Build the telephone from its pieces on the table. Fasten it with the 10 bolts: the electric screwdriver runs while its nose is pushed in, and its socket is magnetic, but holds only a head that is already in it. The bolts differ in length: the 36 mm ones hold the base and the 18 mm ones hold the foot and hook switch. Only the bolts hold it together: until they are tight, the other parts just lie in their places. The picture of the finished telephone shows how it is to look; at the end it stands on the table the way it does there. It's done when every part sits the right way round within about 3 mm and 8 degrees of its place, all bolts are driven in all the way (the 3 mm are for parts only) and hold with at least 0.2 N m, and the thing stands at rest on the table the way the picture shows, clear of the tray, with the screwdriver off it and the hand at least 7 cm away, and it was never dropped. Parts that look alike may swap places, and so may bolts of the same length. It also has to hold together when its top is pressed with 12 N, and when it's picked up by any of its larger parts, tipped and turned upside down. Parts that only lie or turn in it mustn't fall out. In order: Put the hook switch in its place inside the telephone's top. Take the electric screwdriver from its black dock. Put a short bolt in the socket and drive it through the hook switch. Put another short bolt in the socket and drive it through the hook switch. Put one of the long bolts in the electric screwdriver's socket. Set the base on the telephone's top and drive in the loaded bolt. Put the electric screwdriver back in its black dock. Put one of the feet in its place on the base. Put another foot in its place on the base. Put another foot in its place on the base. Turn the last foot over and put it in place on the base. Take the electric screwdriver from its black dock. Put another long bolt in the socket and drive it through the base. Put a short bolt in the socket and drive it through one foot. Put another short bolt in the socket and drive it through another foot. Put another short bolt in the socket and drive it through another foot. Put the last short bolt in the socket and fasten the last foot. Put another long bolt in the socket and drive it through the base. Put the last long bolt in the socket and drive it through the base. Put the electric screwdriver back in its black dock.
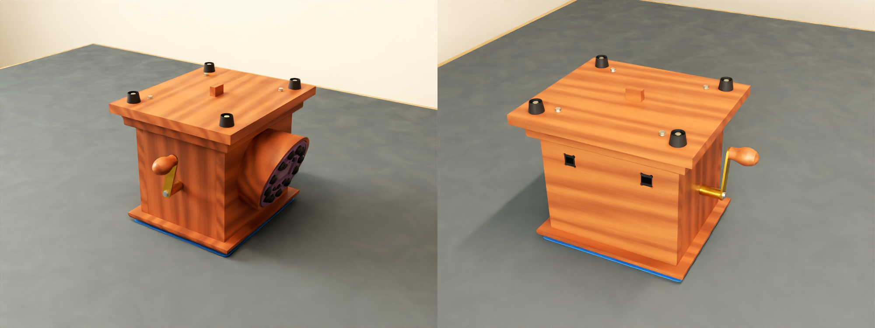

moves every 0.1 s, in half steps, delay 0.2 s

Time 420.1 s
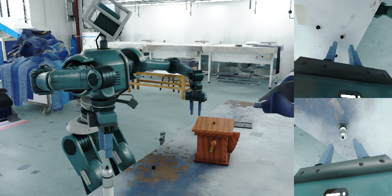C514 R469590454498600499537500407055e413547504 L564628660500600501410500544032e538567728

L506564506498496500500
L504544504500498500500
L502528504
L500514502
hold
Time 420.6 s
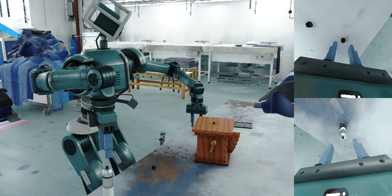C514 R469590454498600499537500407055e413547504 L566645663501600500408501539032e537572728

L500500500
hold
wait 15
L500510500
L500524498e504502494
L500534498
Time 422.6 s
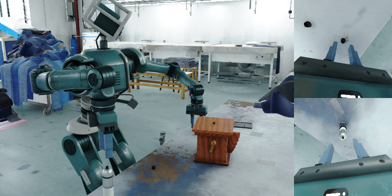C514 R469590454498600499537500407055e413546504 L566647663501600500408501539032e537573728

L500534500
L498530502
L498522502
L500512500
L500506500
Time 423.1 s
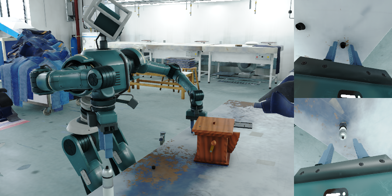C514 R469590454498600499537500407055e413547504 L566655663501600500408501539032e537575726

L500502500
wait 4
L500500500500500500497
hold
hold
L500500500500500500497
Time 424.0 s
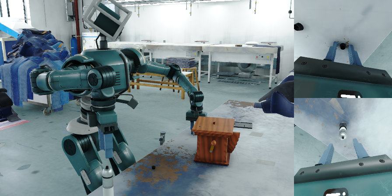C514 R469590454498600499537500407055e413547504 L566656663501600500408501539032e537575726

hold
L500500500500500500497
hold
L500500500500500500497
hold
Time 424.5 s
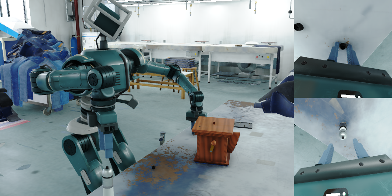C514 R469590454498600499537500407055e413547504 L566656663501600500408501539023e537575726

L500500500500500500497
hold
L500500500500500500497
hold
L500500500500500500497
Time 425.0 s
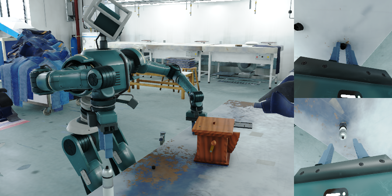C514 R469590454498600499537500407055e413547504 L566656663501600500408501539017e537575726

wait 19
L500494500
L500488500
L500474498
L500462494
L499444488
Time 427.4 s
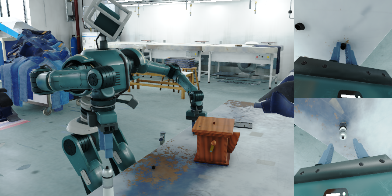C514 R469590454498600499537500407055e413547504 L566654663501600500408501539015e537575726

L497430482
L496416476
L496414472
L495406464
L493402457
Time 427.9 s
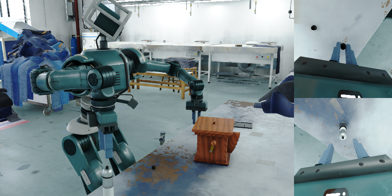C514 R469590454498600499537500407055e413547504 L565637659501600500408501539015e538571727

L493402453
L491404451e529474460
L490420447500502500500
L490436441500504500500
L489456431500506500500
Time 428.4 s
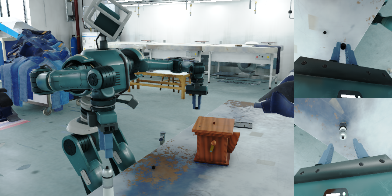C514 R469590454498600499537500407055e413547504 L563612647501600500408501539015e544565719

L488468419500508500500
L486484409500508500500
L489496403500510500500
L489504399500512500500
L488502391500512500500
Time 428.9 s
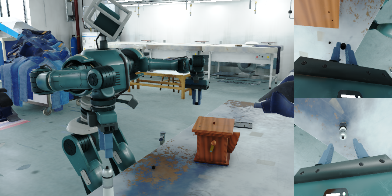C514 R469590454498600499537500407055e413547504 L560602627501600500411501545015e552563701

L484500389498512500500
L481496392498512500500
L483498399498512500500
L487502403498510500500
L488508407498510498500
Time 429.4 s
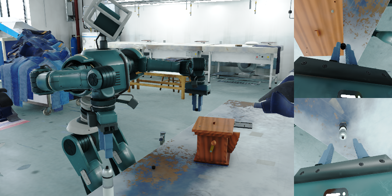C514 R469590454498600499537500407055e413547504 L556602599501600500416500555015e554562674

L490512417500510498500
L490512435500508500500
L493512453
L498512476498502500500
L499512492
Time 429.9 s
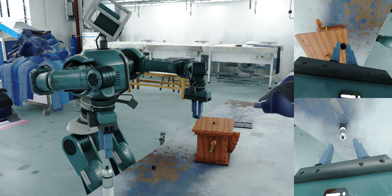C514 R469591454498600499537500407055e413547504 L553605578501600501421500561015e549561652

hold
L500502500
hold
hold
hold
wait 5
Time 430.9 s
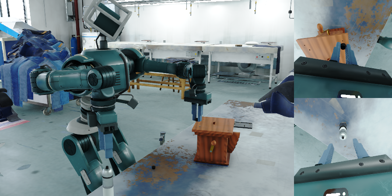C514 R469590454498600499537500407055e413547504 L553607576501600500421501562015e548562649

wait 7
L500504500
L500512500
L500522500
L500530500
L502532500
L502526500
L502518500
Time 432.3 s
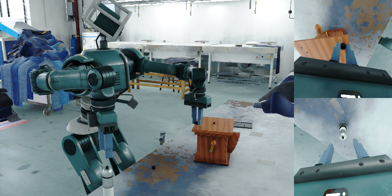C514 R469590454498600499537500407055e413547504 L553611576501600500421501562015e548564649

L500510500
L500506500
hold
L500502500
hold
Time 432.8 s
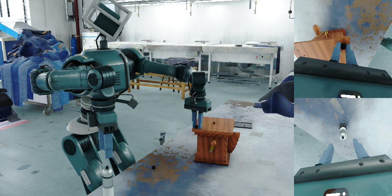C514 R469590454498600499537500407055e413547504 L553615576501600500421501562015e547566649

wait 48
L500502500500500500515
hold
hold
hold
hold
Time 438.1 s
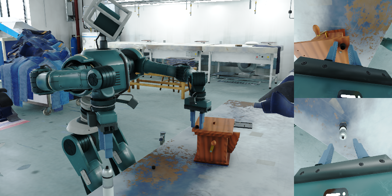C514 R469590454498600499537500407055e413547504 L553615576501600500421501562030e547566649

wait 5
L500498500
L500490500
L502480502
L504470504
L507464511500500500505
L514462527500498500500
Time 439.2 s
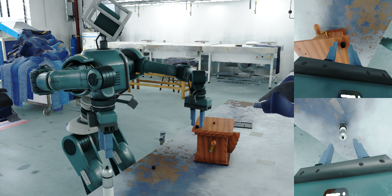C514 R469590454498600499537500407055e413547504 L553612576501600500421501562030e548565650

L523464546500494500500
L532470564500488500497
L539480575500486500500
L544488583500482500500
L544494585500480500500
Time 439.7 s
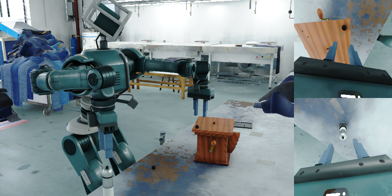C514 R469590454498600499537500407055e413547504 L559604587501600500418501557032e551561658

L544498591502478500500
L546500595502476500500
L546502595500476500500
L544502591500478500500
L546502591502476500500
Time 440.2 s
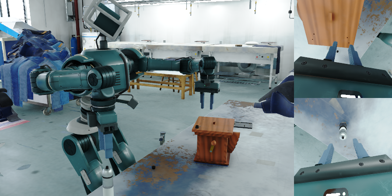C514 R469590454498600500537500407055e413547504 L570602610501600500408501540032e555561679

L546502591502476502500
L544512587500478502500
L541524577500482500500
L534540562500486500500
L527554546500490500500
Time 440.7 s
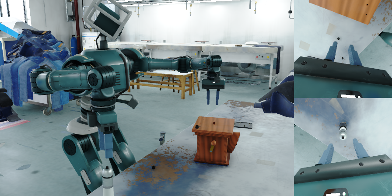C514 R469590454498600499537500407055e413547504 L582604633501600500402501521032e553562699

L520578535502494500500
L514592525
L511598521
L507594517
L505590512
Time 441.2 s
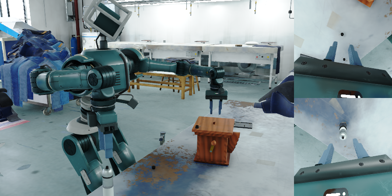C514 R469590454498600499537500407055e413547504 L588622644500600501401500514032e550568706

L503584508
L502564504
L500546502
L500530500
L500520502
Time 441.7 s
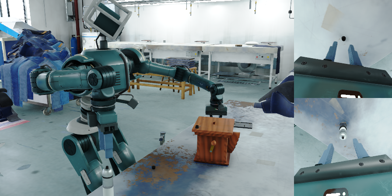C514 R469590454498600499537500407055e413547504 L589643646500600501401500514032e548576706

L500508500
hold
hold
hold
hold
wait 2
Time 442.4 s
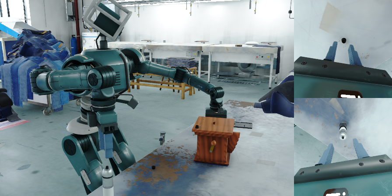C514 R469590454498600499537500407055e413547504 L589647646501600501401501515032e548577706

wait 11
L498506500
L498518500
L496530498
L498536498
L498532498
L500526500
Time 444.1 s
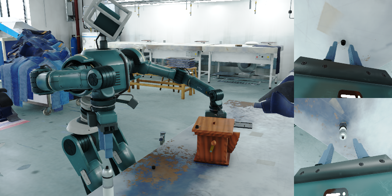C514 R469590454498600499537500407055e413547504 L588651646500600501401500515032e547579705

L500518500
hold
hold
hold
hold
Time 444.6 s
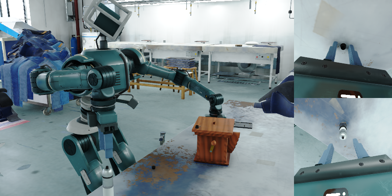C514 R469590454498600499537500407055e413547504 L588656646501600501401501515032e547581704

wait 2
L500500500500500498497
hold
L500500500500500500497
hold
L500500500500500500497
hold
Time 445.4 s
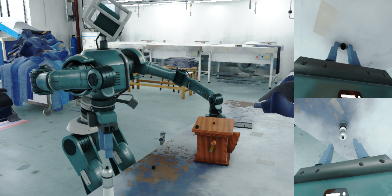C514 R469590454498600499537500407055e413547504 L588656646501600501401501515027e547581704

L500500500500500500497
hold
L500500500500500500497
hold
L500500500500498500497
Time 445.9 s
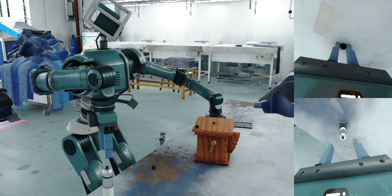C514 R469590454498600499537500407055e413547504 L588656646501600501401501515018e547581704

hold
L500500500500500500497
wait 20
L500498500
L500494500
L500484500
